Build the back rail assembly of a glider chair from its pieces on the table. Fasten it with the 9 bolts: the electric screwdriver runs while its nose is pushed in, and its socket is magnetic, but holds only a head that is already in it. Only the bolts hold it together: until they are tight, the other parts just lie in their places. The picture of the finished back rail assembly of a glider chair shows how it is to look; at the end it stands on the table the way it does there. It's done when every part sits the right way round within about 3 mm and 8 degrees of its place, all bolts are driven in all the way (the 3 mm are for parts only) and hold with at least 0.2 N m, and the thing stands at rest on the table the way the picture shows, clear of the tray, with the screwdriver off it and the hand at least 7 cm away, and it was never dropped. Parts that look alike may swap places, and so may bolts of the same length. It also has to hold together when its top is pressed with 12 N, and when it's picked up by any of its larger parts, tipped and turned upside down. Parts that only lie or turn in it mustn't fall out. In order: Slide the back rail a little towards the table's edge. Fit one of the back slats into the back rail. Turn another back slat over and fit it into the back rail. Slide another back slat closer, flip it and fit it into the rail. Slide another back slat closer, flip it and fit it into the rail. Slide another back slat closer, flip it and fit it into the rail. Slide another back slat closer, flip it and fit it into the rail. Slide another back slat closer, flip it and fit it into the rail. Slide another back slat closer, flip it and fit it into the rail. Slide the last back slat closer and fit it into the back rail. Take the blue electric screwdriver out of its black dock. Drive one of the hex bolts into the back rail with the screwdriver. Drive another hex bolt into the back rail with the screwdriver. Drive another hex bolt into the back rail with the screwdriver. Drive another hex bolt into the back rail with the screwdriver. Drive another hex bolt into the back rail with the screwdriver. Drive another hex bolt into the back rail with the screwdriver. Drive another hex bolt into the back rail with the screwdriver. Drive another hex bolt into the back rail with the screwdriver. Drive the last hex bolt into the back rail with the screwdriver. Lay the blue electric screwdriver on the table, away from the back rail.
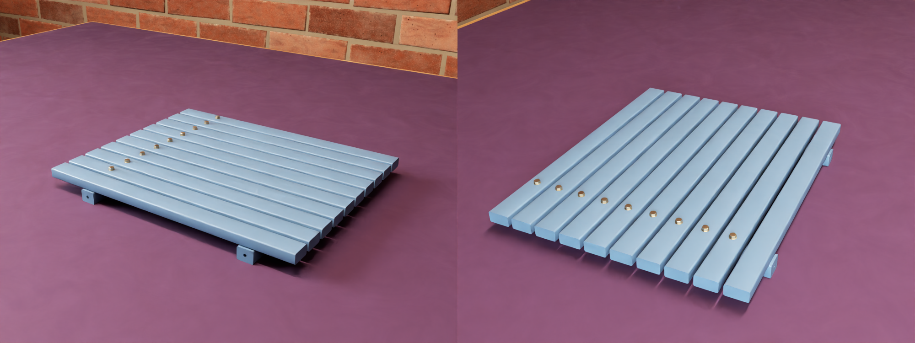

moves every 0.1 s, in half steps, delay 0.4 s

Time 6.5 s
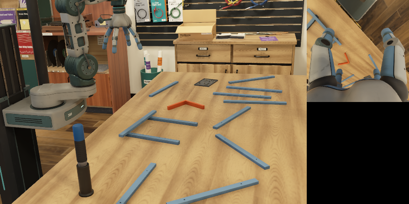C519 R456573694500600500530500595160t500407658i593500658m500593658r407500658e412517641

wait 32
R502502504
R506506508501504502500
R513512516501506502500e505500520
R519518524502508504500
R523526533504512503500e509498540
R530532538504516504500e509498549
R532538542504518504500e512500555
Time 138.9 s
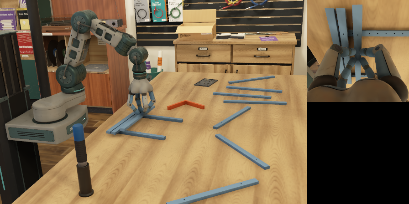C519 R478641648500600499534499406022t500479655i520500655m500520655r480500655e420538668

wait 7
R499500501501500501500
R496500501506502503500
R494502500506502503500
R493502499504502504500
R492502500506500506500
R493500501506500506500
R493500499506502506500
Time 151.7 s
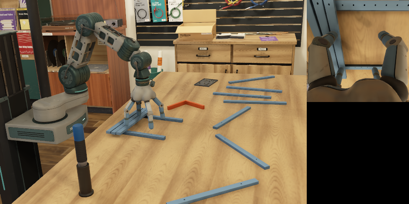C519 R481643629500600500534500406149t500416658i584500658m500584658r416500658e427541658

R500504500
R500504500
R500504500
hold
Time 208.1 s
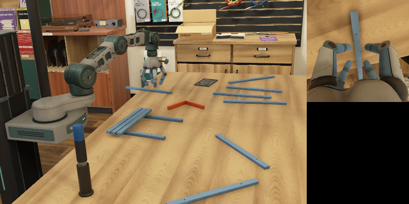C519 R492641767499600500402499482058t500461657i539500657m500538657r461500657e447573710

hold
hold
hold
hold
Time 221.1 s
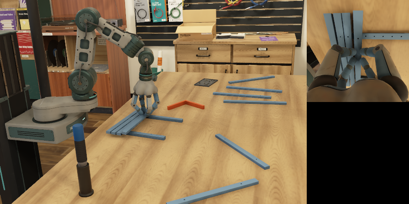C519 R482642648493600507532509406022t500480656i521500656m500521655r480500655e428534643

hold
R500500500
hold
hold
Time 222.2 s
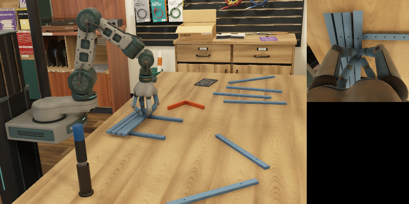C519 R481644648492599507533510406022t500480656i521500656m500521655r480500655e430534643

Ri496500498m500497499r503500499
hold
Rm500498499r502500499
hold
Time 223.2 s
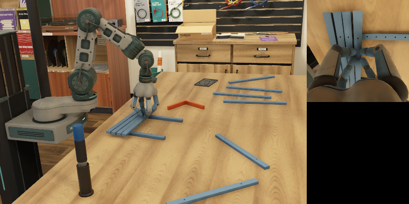C519 R481644648492599507533510406023t500480656i521500656m500522655r480500655e430534643

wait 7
Rt500501500i498500499m500499500r501500500
Rt500500501i499500500m500501500r499500500
Rt500499501i501500501m500502501r498500501
hold
Rt500499500m500502501r498500501
Rt500496500i503500500m500503501r496500501
Rt500493500i506500500m500505501r494500501
Rt500492501i507500501m500506501r493500501
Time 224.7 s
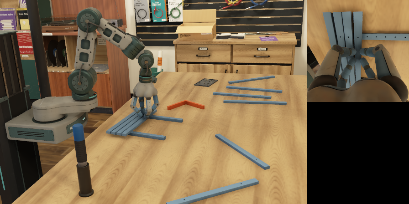C519 R481644648492599507533510406024t500479657i521500656m500522656r479500656e430534643

hold
hold
Rt500497500i504500500m500503500r497500500
Ri503500500
R500498498t500497500i503500500m500503500r497500500
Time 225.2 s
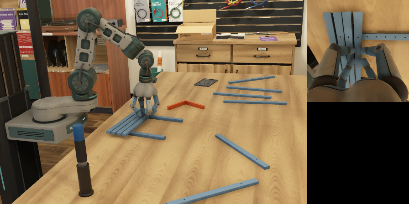C519 R481644648492599507533510406035t500473657i526500657m500527657r474500657e430534643

R500494498i502500500
R500490500t500498500i502500500m500502500r497500500
R500486500i502500500
R500482500t500498500i502500500m500502500r498500500
R498478500498500498500t500499500
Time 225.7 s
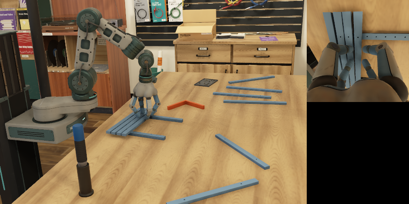C519 R481644648492599507533510406045t500468658i531500657m500532657r469500657e430534643

R496472499497500495500t500498500i503500500m500503500r498500500
R492464500495500495500r498500500
R492460500493500495500t500497500i503500500m500503500r497500500
R492458500493500495500
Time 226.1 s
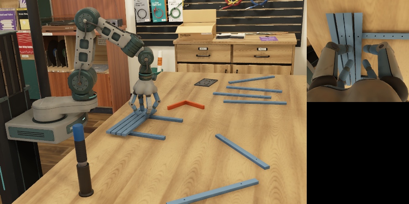C519 R481641648493599507533509406049t500466658i534500657m500534657r466500657e428534643

R494460501493500495500t500497500i502500500m500503500r497500500
R496466499495500495500i502500500m500502500
R496476499496500497500t500499500
R498488500
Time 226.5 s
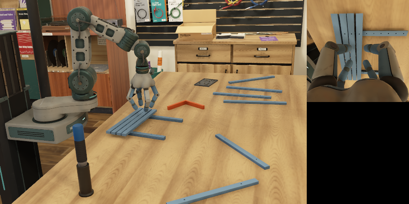C519 R480633648497600503533504406054t500464658i536500657m500536657r464500657e420533645

hold
hold
hold
hold
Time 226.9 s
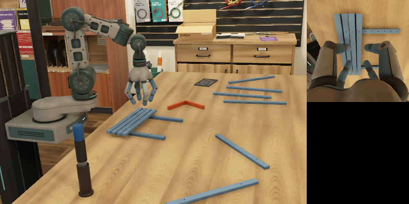C519 R479627648500600500533500406058t500461658i538500658m500539657r462500657e413533645

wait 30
E498499
E482497
E452492
E419486
E393482
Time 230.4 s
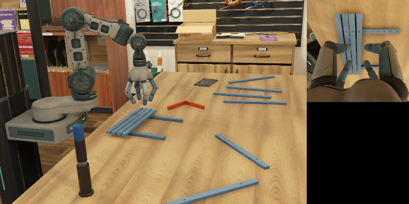C519 R479627648500600500533500406058t500461658i539500658m500539657r462500657e413533646

E382480
E390481
E416486
E451492
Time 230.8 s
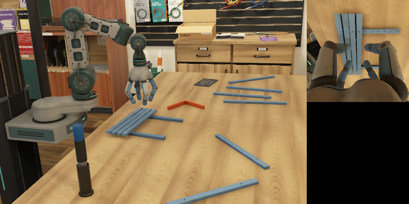C519 R479627648500600500533500406058t500461658i539500658m500539657r462500657e413533646

hold
hold
hold
hold
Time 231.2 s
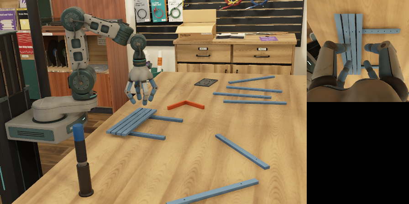C519 R479627648500600500533500406058t500461658i539500658m500539657r462500657e413533646

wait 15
R507500496497506499500
R517500490496514498500
R529502483494524494500
R540504477492534491500t500499500r499500500
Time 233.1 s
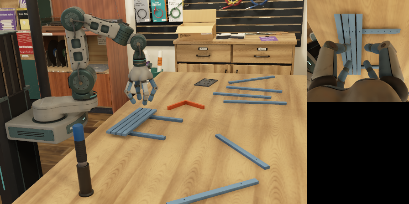C519 R479627648500600500533500406058t500461658i539500658m500539657r462500657e413533646

R552506470491544489500
R562506464492552486500i501500500m500501500
R570506457492558482500
R573506455491562480500
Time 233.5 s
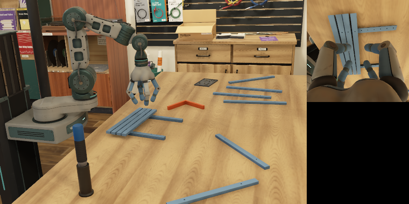C519 R482627646502600498524497403058t500461658i539500658m500539657r461500657e415533646

R575506454491564477500
R578506455494564474500t500499500i501500500m500501500r499500500
R576504456495564473500
R578506455497562471500i501500500m500501500
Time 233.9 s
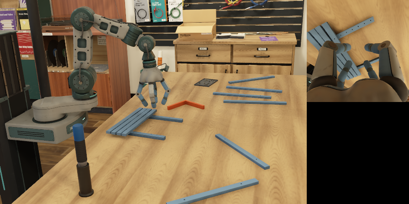C519 R495628638509599490487491401060t500460658i539500658m500539657r461500657e424533647

R578506455498562469500
R577506453500560468500
R578504455500560465500
R578506455502560464500t500499500i501500500m500501500r499500500
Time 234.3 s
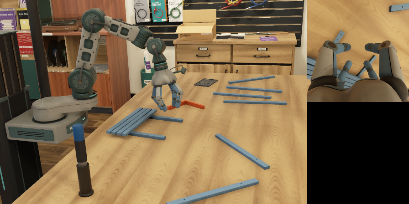C519 R511629629518596479442493419061t500460658i540500658m500540657r460500657e435536648

R577506453502556464500
R576508451502552464500
R568510451502540468500
R561512453501528474500
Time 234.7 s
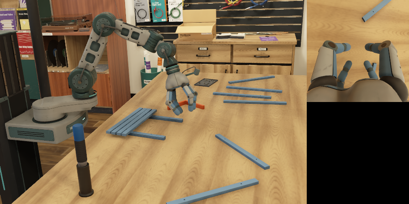C519 R528630618527591469413509452062t500460658i540500658m500540658r460500657e446541648

R553514453498518480500
R550516455495510484500
R545518455493504488500
R544516453492502491500
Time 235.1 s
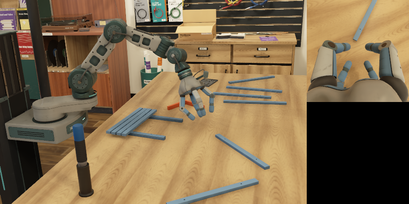C519 R543632608534585460406532487064t500459658i541500658m500541658r459500657e457548647

R540516458493500492500
R533514465494498494500
R525512471495498496500
R520508479495500496500
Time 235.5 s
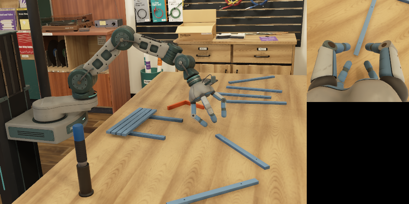C519 R554635598539580454409542495064t500459658i541500658m500541658r459500657e465556643

R514506485
R511504491498498497500
R507504491
R505502493
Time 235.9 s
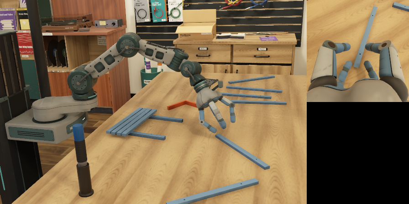C519 R561638590542576451411545493064t500459658i541500658m500541658r459500657e470563639

R502500496
hold
hold
hold
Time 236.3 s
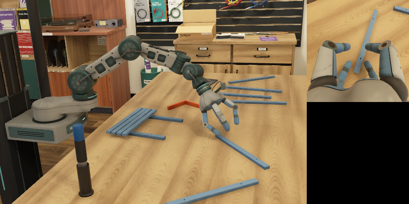C519 R564640588544575450412547492064t500459658i541500658m500541658r459500657e471565637

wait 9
R497504502
R492510507500502500500
R492514510
R493516511
R493516509
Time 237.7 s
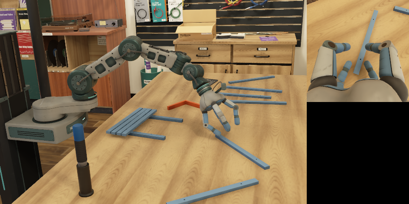C519 R564640588544575450412547492064t500459658i541500658m500541658r459500657e472565637

R496514505
R497514502
R497516499t500503500i497500500m500497500r502500500
R498512501t500506500i494500500m500495500r505500500
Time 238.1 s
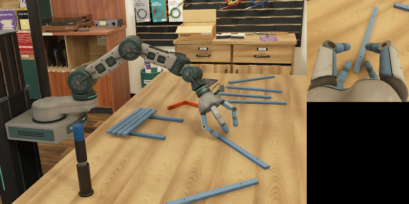C519 R562642589544575450412547493064t500459658i541500658m500541658r459500657e471565638

R498510504t500508500i492500500m500493500r507500500
R496510505t500502499i497500499m500497499r503500499
R494510506t500505498i492500498m500492498r508500498
R494510506t500508497i488500496m500488496r512500496
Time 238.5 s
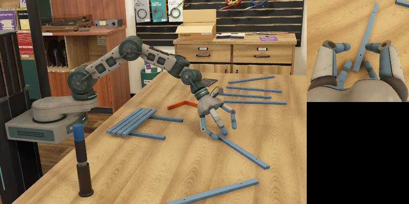C519 R562645590544575450412547493063t500459658i541500658m500541658r459500657e472566639

R494510506t500509498i487500496m500488497r511500497
R497506502i491500497r508500498
Rt500504499i494500498m500493498r506500498
R500502500t500503499m500493498r507500498
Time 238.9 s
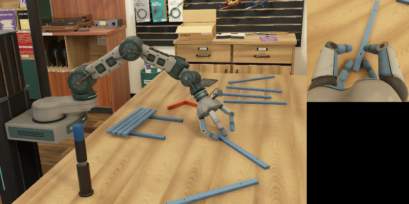C519 R561647591544575450412547493050t500465657i534500657m500534656r466500656e472566639

R500502500t500503500i497500500
Rt500502500m500493498
Rr507500498
hold
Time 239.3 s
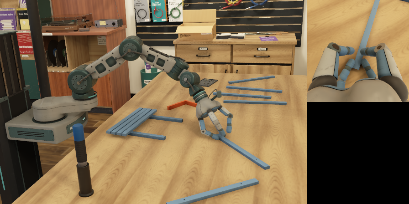C519 R560648591544575450412547493033t500474655i522500653m500526655r473500655e472566640

R497502502t500506497i491500495m500484493r516500493
R489502504500502500500t500514493i479500488m500472485r528500485
R480502509t500516491i477500485m500469482r531500482
R476502514t500513493i482500489m500468481r532500481
R469500518500502500500t500508496i490500494
R463502519501504502500t500507497i491500495
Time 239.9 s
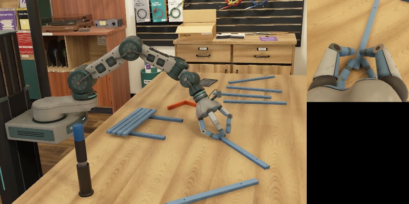C519 R560648592544575450412547493029t500478654i518500653m500526655r474500655e472566640

R454504525502504503500t500508497i491500495m500470482r532500482
R444508528502504503500i490500494r524500485
R436506533501506502500t500508496r519500489
R429506537501506502500m500468480
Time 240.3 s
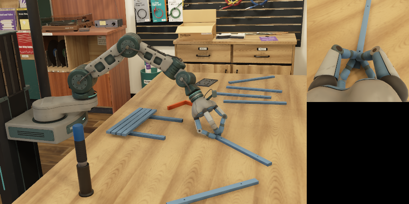C519 R555648594543574449412547494014t500488649i504500645m500521654r477500654e469562642

R428506540502506503500i490500494
R429508537500506504500i491500494m500469481r517500489
R436508533500506504500t500507496e468486540
R445508530502506503500m500470481r516500489
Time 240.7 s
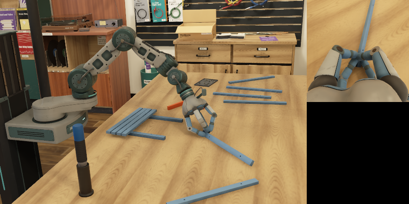C519 R545648599541575449412547498016t500488650i505500646m500523656r488500650e464556646

R454508525i492500495m500470482r516500490e474498534
R464508518500504504500
R470508515
R477508511t500506496r515500490e486502515
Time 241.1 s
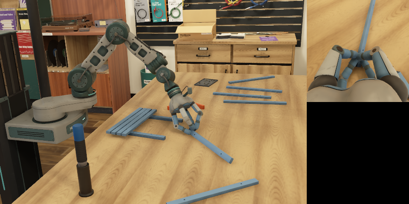C519 R531648606539576447412547501016t500488650i505500647m500523656r489500650e456550653

R482508508m500471482
R486508508
R492504502501502502500t500504498i495500497m500474485r512500493
R494500501t500496502i506500504m500486493r501500500
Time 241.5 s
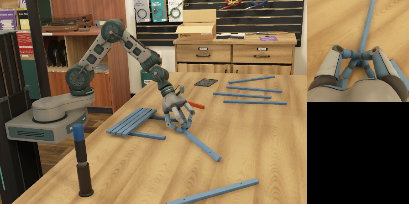C519 R524648610537576447411546504016t500488650i505500647m500523656r489500650e452549658

R497496499t500483506i523500509m500504500r484500506
R502494496t500480506i528500510m500510501r478500507
R504490495t500480505i527500508m500516502r472500507
R504488495m500515502r475500504
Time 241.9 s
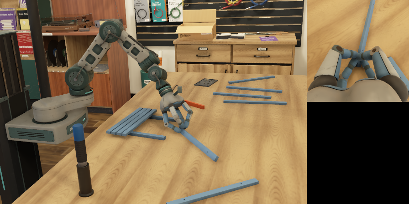C519 R522648611537576447411546504017t500487650i505500647m500523656r488500650e450549660

R504480495t500493501i510500501m500509501r487500501
R502476496t500497500m500503500r497500500
R501472497r503500500
R501468497499498503500i501500500r504500500
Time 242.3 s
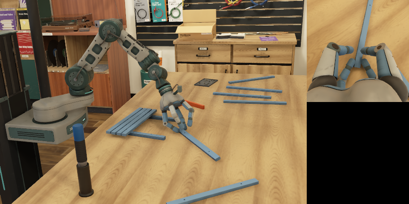C519 R522647611536577447411545505043t500468657i529500656m500530657r470500657e449548660

R501470497498490508500
R501474495496480516500
R502482492494468525500
R506492490493458532500
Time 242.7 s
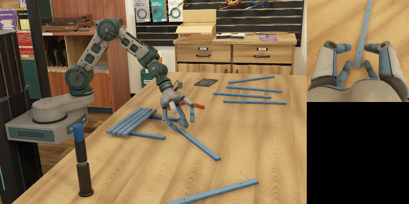C519 R522642610536577447411545505058t500462657i538500657m500539657r459500658e447546660

R506500487492452537500
R506500487491448540500
R506500487493444539500
R506500487494442538500
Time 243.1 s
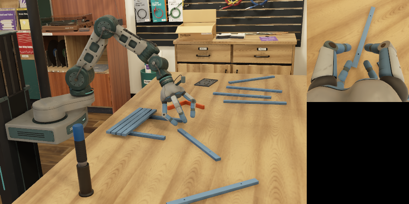C519 R523637609535579449407535491058t500461657i539500657m500539657r462500658e445544658

R505502485493440536500
R505502485495440535500
R507500484496438533500
R507502484498438532500
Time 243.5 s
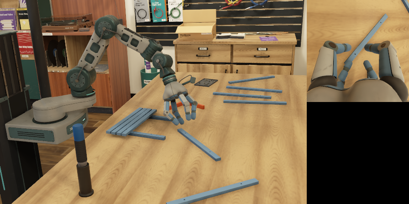C519 R524637607529585457411507454058t500461657i539500657m500539657r462500658e447544652

R505502485499438531500
R506500487501438530500
R506500487502436527500
R506502487501434525500
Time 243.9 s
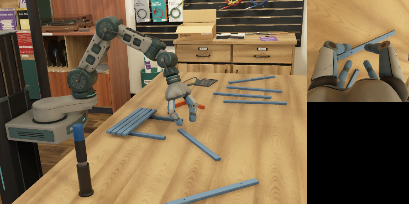C519 R525637604524591465441485421058t500461657i539500657m500539657r462500658e449544646

R506502487502434524500
R506500487504434523500
R507502484506434522500
R507502484507434519500
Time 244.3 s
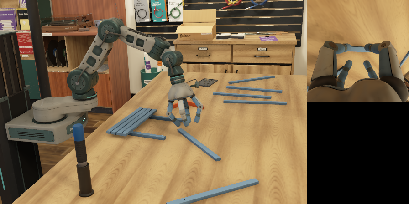C519 R526637602518595474486476404058t500461657i539500657m500539657r462500658e452546638

R505502485506434518500
R506502487507434517500
R507502489508438514500
R506502487509446511500
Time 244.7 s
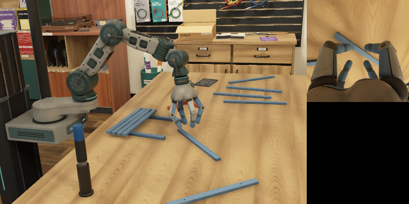C519 R527638599511598484537481409058t500461657i539500657m500539657r462500658e456549631

R503500489509454507500
R502500492507462505500
R503502494505472504500
R502506496505478504500
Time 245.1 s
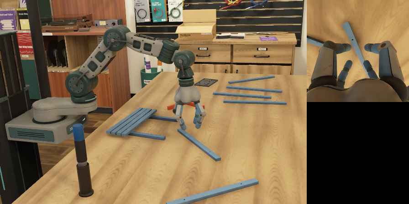C519 R528638597505600493576492436058t500461657i539500657m500539657r462500658e460553624

R501510497504486502500
R501512497
R500512500500498500500
R500510500
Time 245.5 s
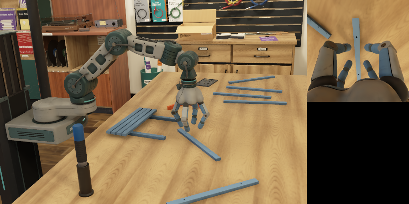C519 R529638595501600498592498460058t500461657i539500657m500539657r462500658e462556619

hold
hold
hold
hold
